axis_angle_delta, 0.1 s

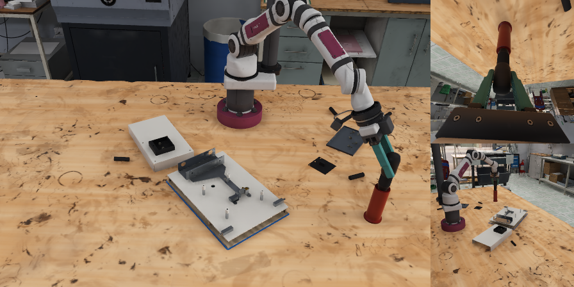R 502 366 181, 29 49 -82, -87 50 0, 37. Camera 1276 -46 815, -80 -3 -60, -4 100 0

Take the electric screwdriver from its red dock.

position: 0.0 0.1 2.7; rotation: -0.50 0.43 -0.75 0.1; gripper: 2.7
